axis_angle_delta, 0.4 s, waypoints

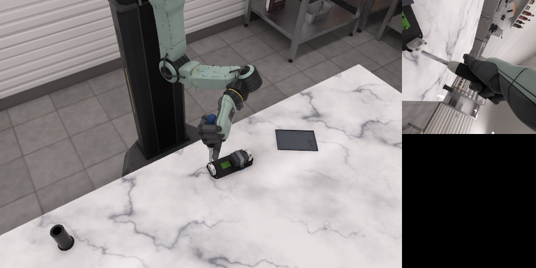R 435 -133 189, -33 -89 -32, 94 -34 -3, 0, tips 80 114 95, 28 38 83, 6 37 70, -16 38 60. Camera 1016 -461 996, -55 34 -76, 53 85 0

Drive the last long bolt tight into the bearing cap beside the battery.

position: 0.4 1.8 0.8; rotation: 0.77 -0.41 0.50 0.5; thumb: -0.1 0.0 0.1; index: 0.0 0.0 -0.5; middle: 0.0 0.3 0.0; ring: 0.0 0.3 -0.2
